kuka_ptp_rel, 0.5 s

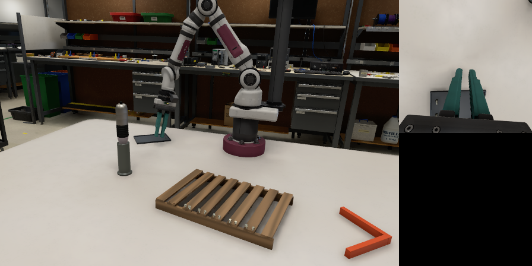R joints 80 28 128 34 22 18, 108 -327 59, 23 -10 -97, 61 -76 22, 12. Camera 1126 136 428, -91 -27 -31, -29 96 3

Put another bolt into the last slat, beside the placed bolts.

PTP_REL {A1 7.82, A2 5.15, A3 -5.96, A4 -32.40, A5 5.20, A6 19.74}
